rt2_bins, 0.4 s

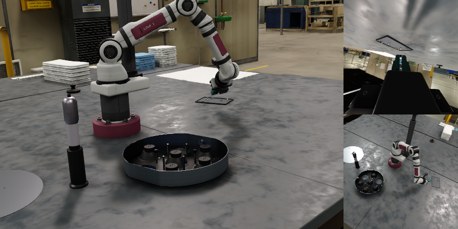R 50 467 68, -73 46 -51, -46 -88 -12, 6. Camera 1169 -741 435, -73 63 -27, 66 75 -5

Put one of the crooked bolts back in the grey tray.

0 86 171 113 121 155 127 237
